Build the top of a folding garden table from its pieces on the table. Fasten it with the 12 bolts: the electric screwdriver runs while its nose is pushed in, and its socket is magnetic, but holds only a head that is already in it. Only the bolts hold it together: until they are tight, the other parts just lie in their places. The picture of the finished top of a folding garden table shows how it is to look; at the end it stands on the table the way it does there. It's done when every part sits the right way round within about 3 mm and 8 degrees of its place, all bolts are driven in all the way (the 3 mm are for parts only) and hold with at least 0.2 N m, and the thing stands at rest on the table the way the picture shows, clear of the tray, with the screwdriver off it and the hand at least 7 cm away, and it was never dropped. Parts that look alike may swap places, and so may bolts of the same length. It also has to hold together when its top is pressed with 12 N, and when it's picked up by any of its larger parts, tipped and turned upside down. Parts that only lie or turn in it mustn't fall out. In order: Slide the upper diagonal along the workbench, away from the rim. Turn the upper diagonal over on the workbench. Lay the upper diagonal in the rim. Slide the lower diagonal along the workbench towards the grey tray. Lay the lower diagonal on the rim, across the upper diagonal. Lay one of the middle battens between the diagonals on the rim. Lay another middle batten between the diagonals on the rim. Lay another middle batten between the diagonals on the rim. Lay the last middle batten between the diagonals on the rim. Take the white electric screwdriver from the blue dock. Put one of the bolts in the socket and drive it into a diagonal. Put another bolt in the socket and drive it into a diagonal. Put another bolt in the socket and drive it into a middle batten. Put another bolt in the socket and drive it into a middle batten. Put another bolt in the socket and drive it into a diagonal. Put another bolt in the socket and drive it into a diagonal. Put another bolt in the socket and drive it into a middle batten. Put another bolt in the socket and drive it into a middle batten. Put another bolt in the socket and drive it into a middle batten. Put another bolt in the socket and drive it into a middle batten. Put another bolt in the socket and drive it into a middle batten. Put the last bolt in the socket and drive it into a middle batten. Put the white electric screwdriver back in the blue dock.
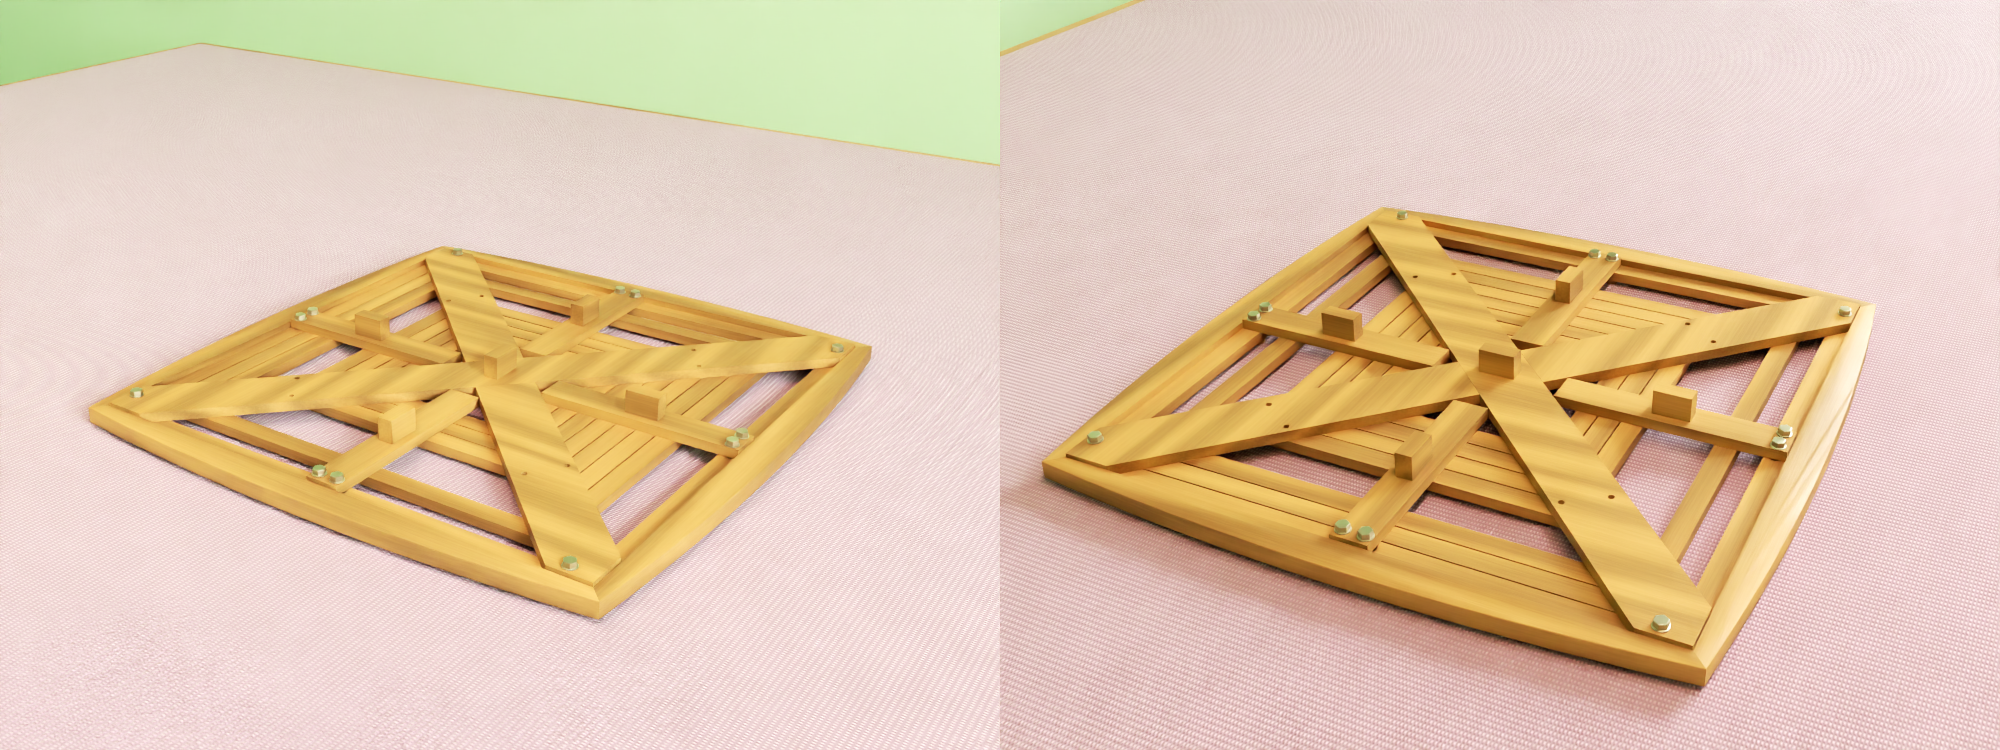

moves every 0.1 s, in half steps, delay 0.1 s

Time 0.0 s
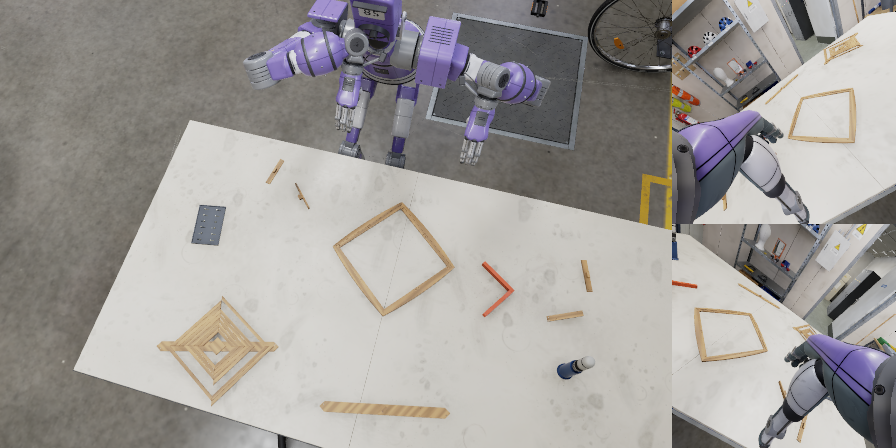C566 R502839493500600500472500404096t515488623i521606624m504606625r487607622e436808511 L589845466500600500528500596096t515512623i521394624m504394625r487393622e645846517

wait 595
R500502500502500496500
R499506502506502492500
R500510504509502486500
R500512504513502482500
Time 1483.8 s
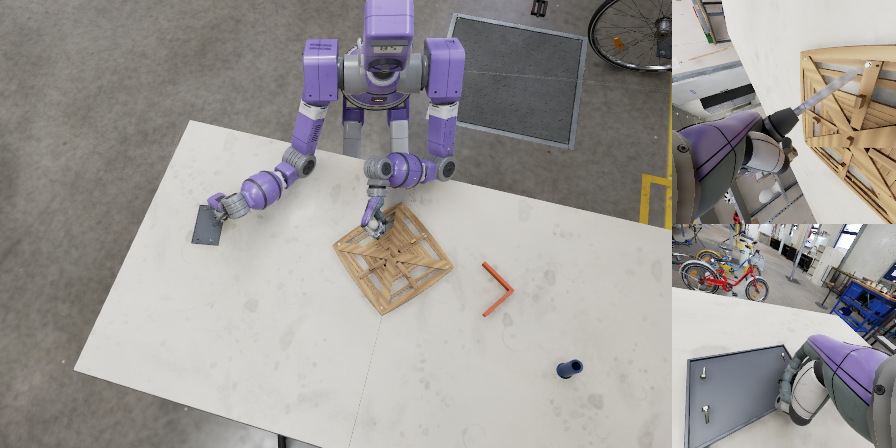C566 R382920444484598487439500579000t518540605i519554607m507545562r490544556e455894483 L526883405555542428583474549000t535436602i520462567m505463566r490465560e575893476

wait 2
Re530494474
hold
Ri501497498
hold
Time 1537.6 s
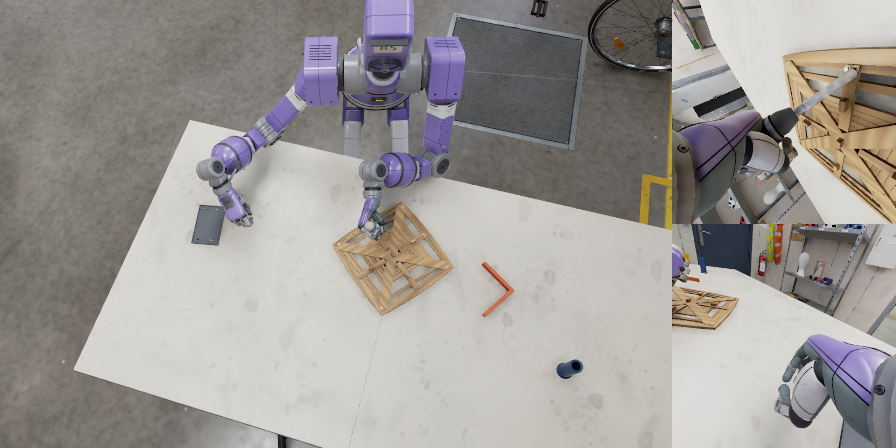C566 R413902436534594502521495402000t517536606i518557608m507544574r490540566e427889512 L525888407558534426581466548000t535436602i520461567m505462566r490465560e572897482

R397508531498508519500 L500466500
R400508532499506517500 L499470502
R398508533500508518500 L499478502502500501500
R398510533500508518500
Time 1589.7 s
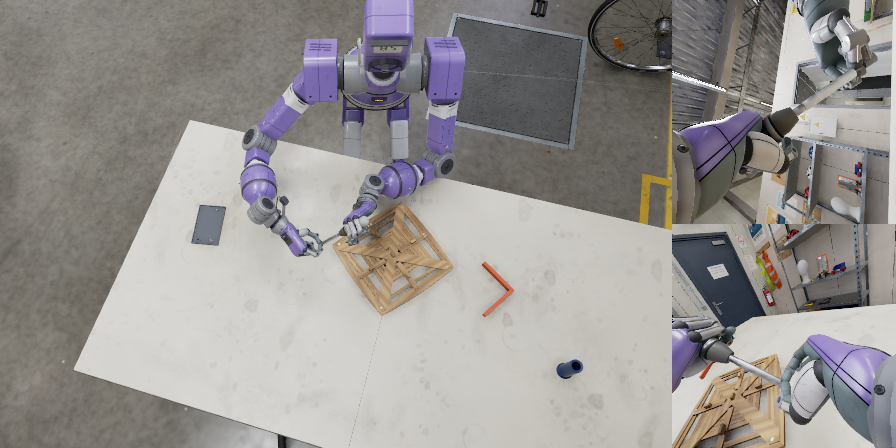C566 R476888404581558512515500401000t518541606i519553608m506545565r490542558e423878494 L506866393521513403568570524000t535436602i520461567m505463566r490465560e576897482

hold
hold
R502500501
R504500502
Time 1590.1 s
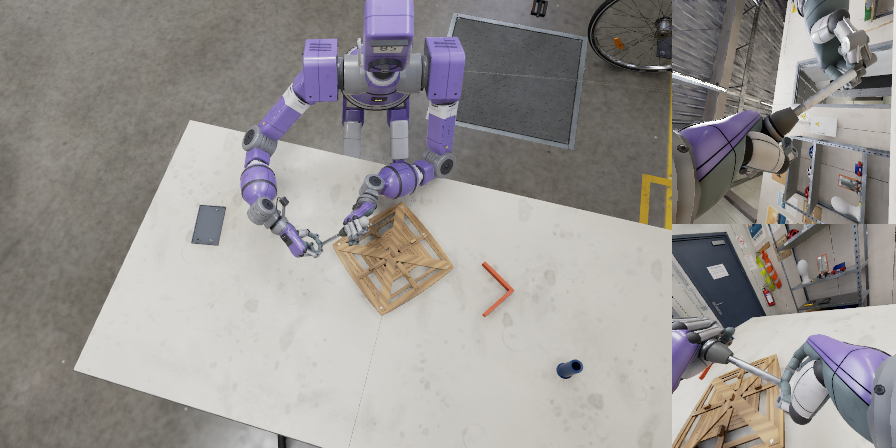C566 R476888403581558512515500401000t518541606i519553608m506545565r490542558e423878493 L506866393521513403568570524000t535436602i520461567m506462566r490465560e575897482

hold
R500500500 Lm499492493
R494504499
R492508498 Li501492490
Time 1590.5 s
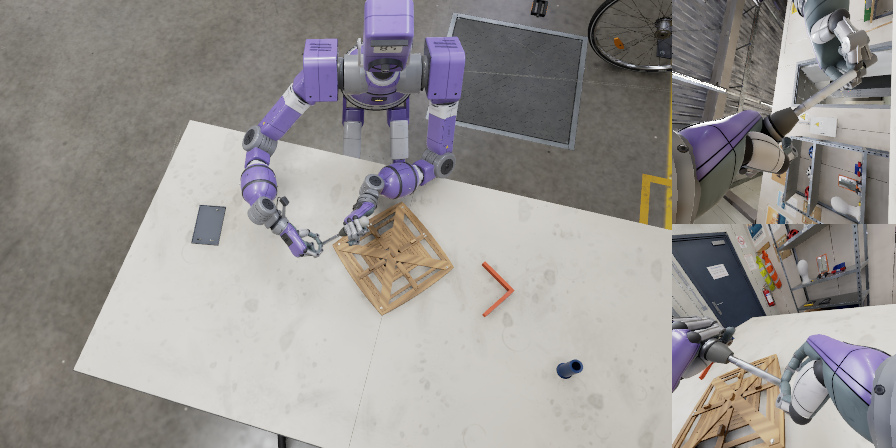C566 R476889403581557512515500401000t518541606i519553608m506545565r490542558e424878493 L506866393521513403568569524000t535436602i520461567m505462566r490465560e575897482

R491510500
R491510500
R492508498i500497498
hold
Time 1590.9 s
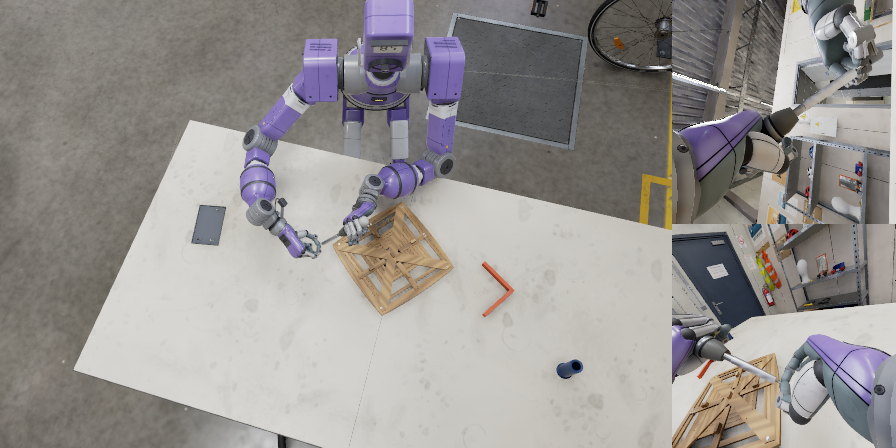C566 R474891403581558512515500401000t518542606i520552607m506545565r490542558e424878494 L506866393521512403568569524000t535436602i520462566m505462566r490465560e575897482

hold
R500500500t500503498
hold
hold
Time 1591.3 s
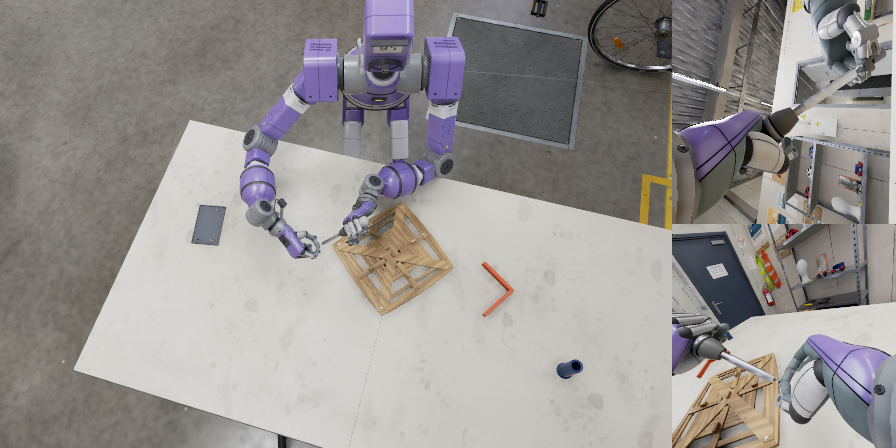C566 R474891403581558512515500401000t518542606i519552607m506545565r490542558e424878494 L506866393521513403568569524000t535436602i520462566m505462566r490465560e575897482

hold
Rt500502499 Lr500492494
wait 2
Li501492491
hold
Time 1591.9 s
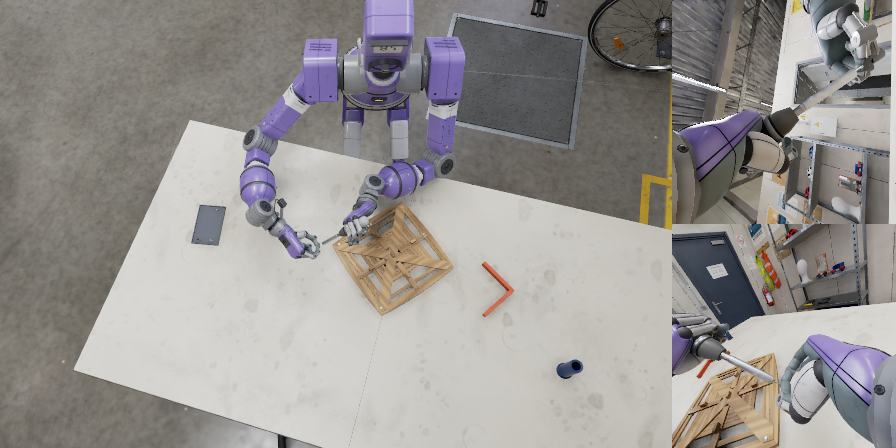C566 R474891403581558512515500401000t518542606i519552607m506545565r490542558e424878494 L506866393521512403568569524000t535436602i520462567m505462566r491465560e576897482

Lm501492494
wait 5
Lm499492494r499492494
hold
hold
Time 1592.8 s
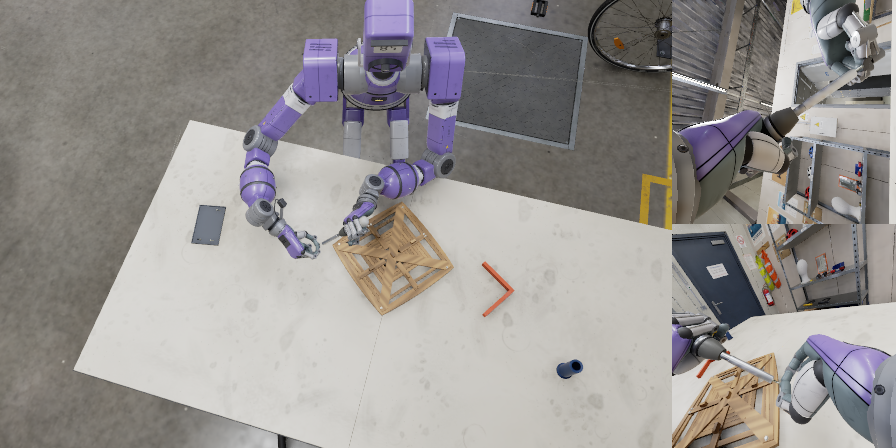C566 R474891403581558512515500401000t518542606i519552607m506545565r490542558e424878494 L506866393521512403568569524000t535436602i520462567m505462566r491465560e576897482

hold
hold
hold
hold
Lm500493493
Li500492491
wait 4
Li501492491
hold
L503498499
Rt500500499i500501500m500500502r500499502 L512490497502500496500
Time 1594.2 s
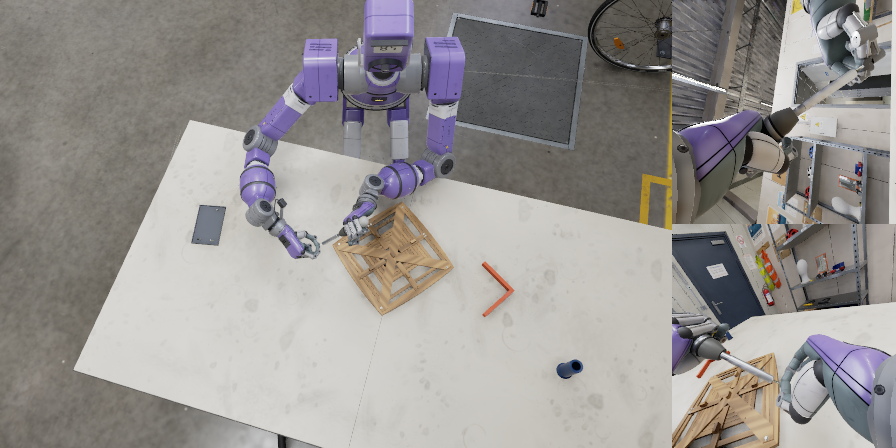C566 R474891403581558512515500401000t518542606i519552607m506545565r490542558e424878494 L506866393521512403568569524000t535436602i520461567m505462566r490465560e576897482

R499502502t500497500i500503501m500497505r500499505 L520486492502500490500
R494504499t500494501i499505501m500499504r500498507 L518492480506502478500
R489508499499500502500m500498505 L511504468508502469500
R487510496497502505500m500500502r500499503 L506510461508502464500
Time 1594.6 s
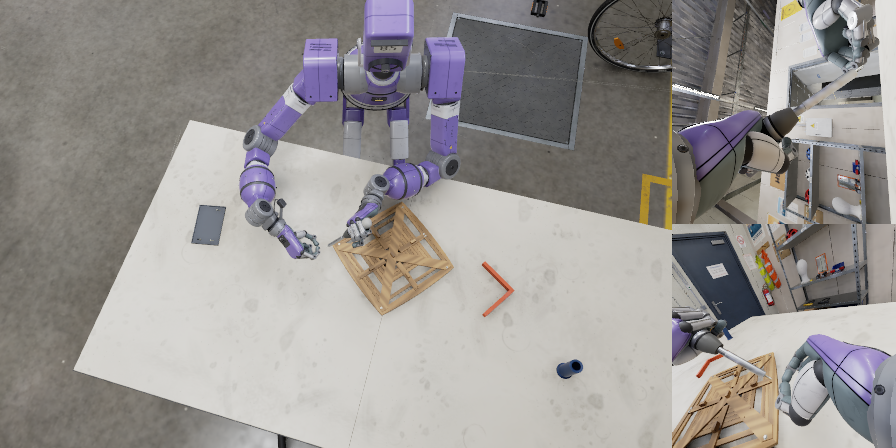C566 R474891403581558512515500401000t518538606i519556608m506543569r490540564e424878494 L509864390522512403576561524000t535436602i520461567m505462566r490465560e579895479

R485510495498506510500m500500502 L504512460507502461500
R486510493498508514500m500500502r500500501 L505512458507502461500
R486510493499508517500m500500502 L506510459507502461500
R484510492498510519500 L506512459509504462500e522448453
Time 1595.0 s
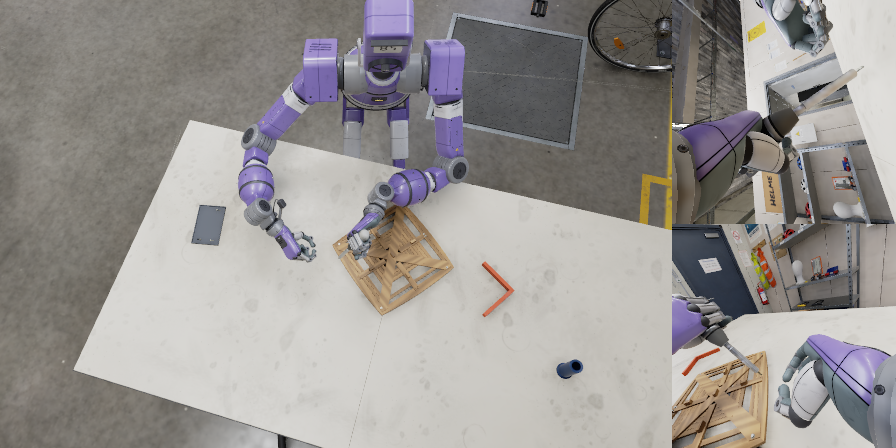C566 R471894402576564508511499401000t518536607i518557608m506542572r490540566e423878494 L510867381524510403589536526000t535436602i520461567m505462566r490465560e584888470

R482508491497510521500m500501501 L504512460508504464500
R483510494499510520500m500501501 L506512461506502463500i501492491
R484510492499510520500m500501501 L504514464506502463500
R486510493500508518500 L506520469506502469500
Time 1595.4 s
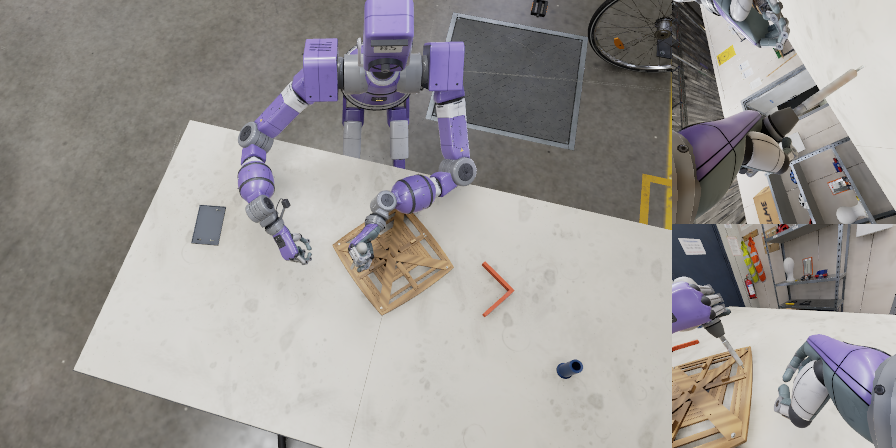C566 R466897400566575502503499400000t518536607i518558608m507543573r490540566e420875495 L511870372525506403597506525000t535436602i520461567m505462566r490465560e587876460

R486508491499508515500 L503528479505502480500
R489508495500506513500 L501534489502502490500
R493504497499504511500 L499532497m501492494e499504502
R496502498 L500520500r499492494
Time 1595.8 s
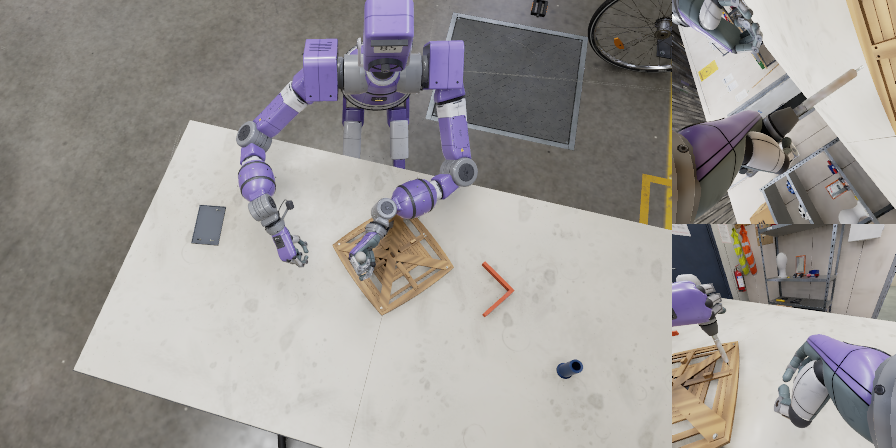C566 R464898398558581499499499400000t518536607i518558608m507543574r490540566e419874495 L512877369524505403597496524000t535436602i520461567m506462566r490465560e587875459

R498500499501502503500 L502506501502500501500
Lm500492494
hold
hold
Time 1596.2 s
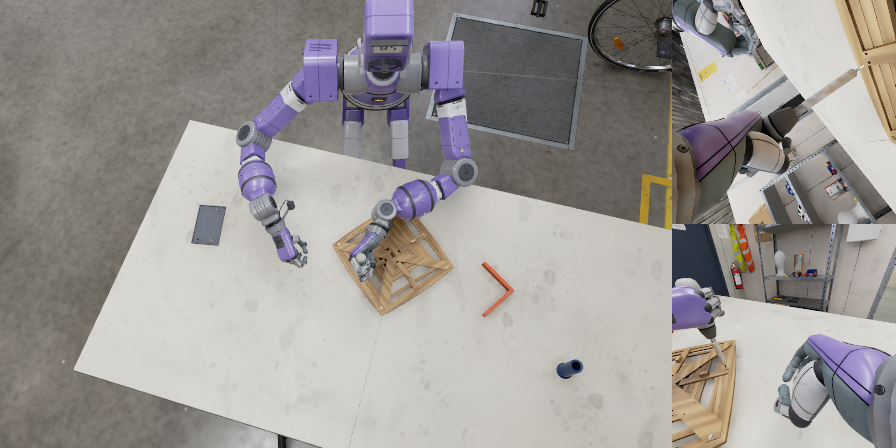C566 R463898398557582499498500400000t518536607i518558608m507543574r490540566e419873495 L512877369524505403597496524000t535436602i520461567m506462566r490465560e587875459

hold
hold
Lm499492494
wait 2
Lr499493493
hold
Lm500493493
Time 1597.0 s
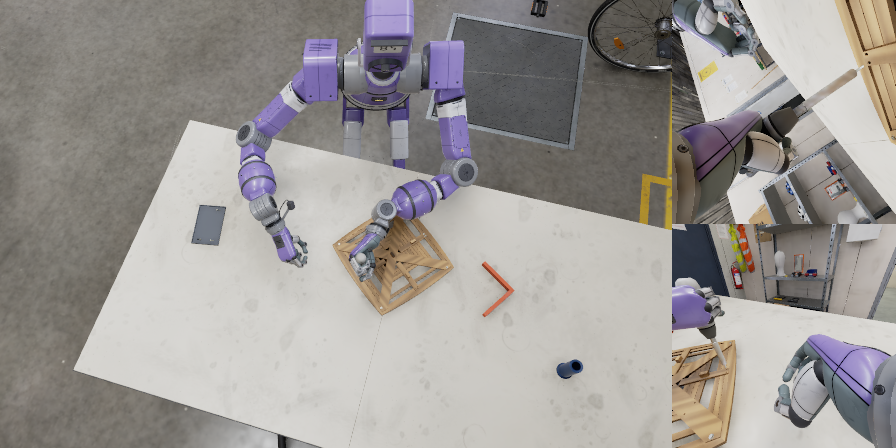C566 R463898398557582499498500400000t518536607i518558608m507543574r490540566e419873495 L512877369524505403597496524000t535436602i520461567m505462567r490465560e587875459

hold
hold
hold
hold
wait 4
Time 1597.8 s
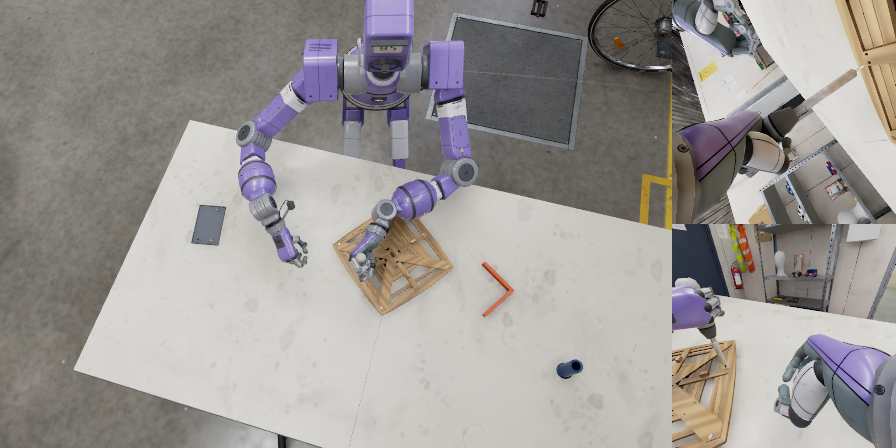C566 R463898398557582499498500400000t518536607i518558608m507543574r490540566e419873495 L512877369524505403597496524000t535436602i520461567m505463566r490465560e587875459

hold
hold
hold
Lr500492494
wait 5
Lm501492494
Lr499492494
hold
Lm500492494
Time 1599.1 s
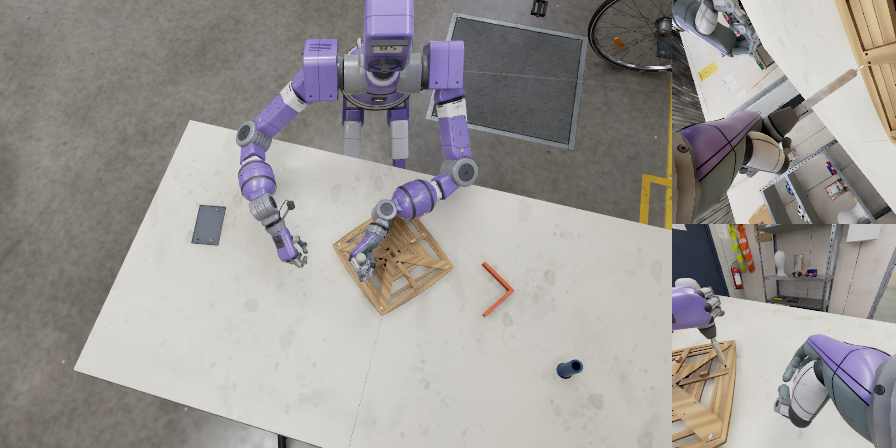C566 R463898398557582499498500400000t518536607i518558608m507543574r490540566e419873495 L512877369524505403597496524000t535436602i520461567m506462566r491465560e587875459

hold
hold
hold
hold
Lm499492494
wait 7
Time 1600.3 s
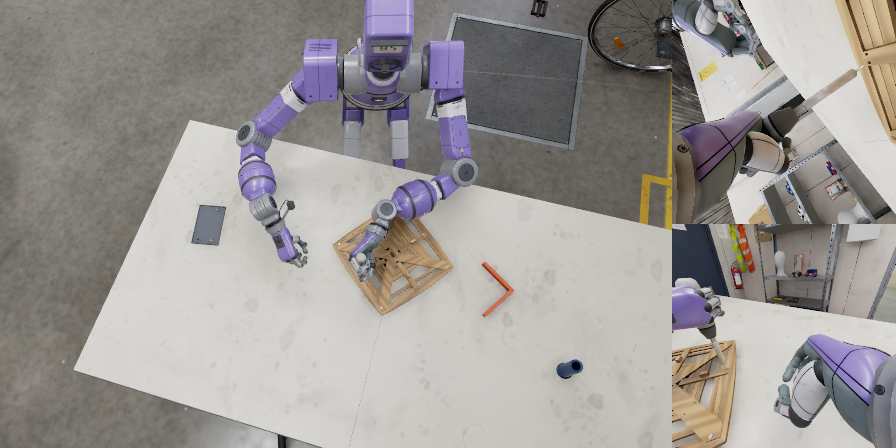C566 R463898398557582499498500400000t518536607i518558608m507543574r490540566e419873495 L512877369524505403597496524000t535436602i520461567m505462566r490465560e587875459

Lm500493493
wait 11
Lm501492494
hold
Li501492490
hold
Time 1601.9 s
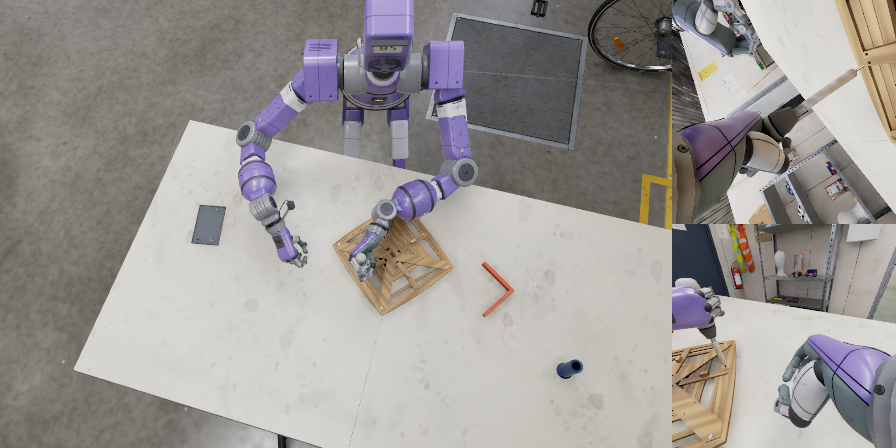C566 R463898398557582499498500400000t518536607i518558608m507543574r490540566e419873495 L512877369524505403597496524000t535436602i520461567m506462566r490465560e587875459

hold
L500502500
L500506500m499492493
L500510500r499493493
L500510500
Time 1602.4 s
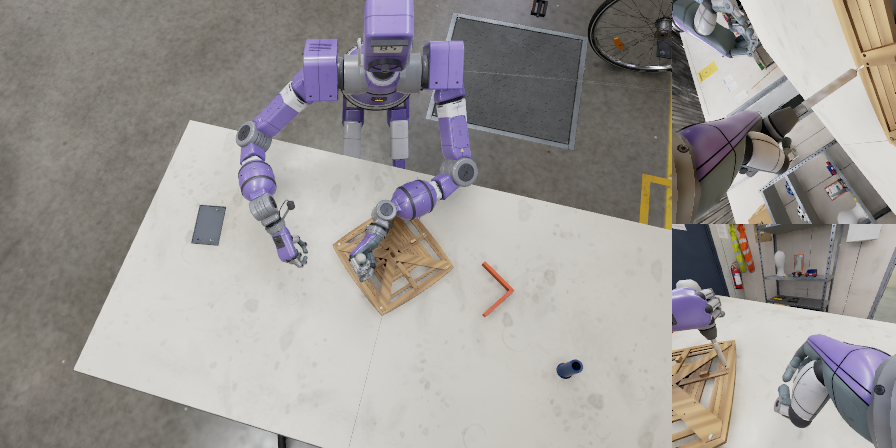C566 R463898398557582499498500400000t518536607i518558608m507543574r490540566e419873495 L512879369524505403597496524000t535436602i520461566m505462566r490465560e587876459

L502510501
L500506500
L500500500m500492494
hold
